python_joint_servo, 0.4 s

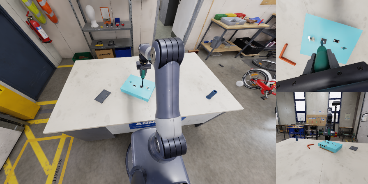R joints -4 45 66 0 69 4, 600 41 247, 0 0 -100, -1 100 0, 31. Torso joints 545. Base. Head -6 54. Camera 15 146 801, 58 -6 -81, -10 -99 0
arm.servo_j([-0.076, 0.786, 1.150, -0.002, 1.202, 0.065])
arm.gripper.move(0.031)
torso.move(0.545)
base.move(0.000, 0.000, 0.000)
head.move(-0.103, 0.941)

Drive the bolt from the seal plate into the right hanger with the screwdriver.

arm.servo_j([-0.076, 0.786, 1.170, -0.002, 1.182, 0.065])
arm.gripper.move(0.001)
